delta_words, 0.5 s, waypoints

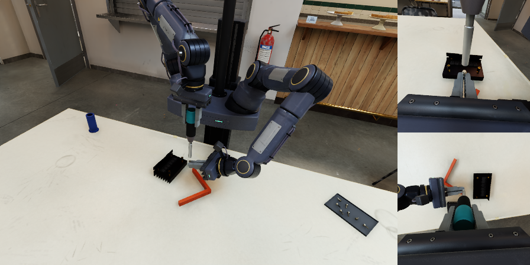R -1 386 614, 0 100 0, -91 1 42, 33. L 10 576 609, -80 40 45, 49 0 87, 3. Base. Camera 1420, 3 57 82, 100 -6 0

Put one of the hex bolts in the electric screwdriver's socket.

R right 1 down 17 close 10 L right 0 close 3 B500500500
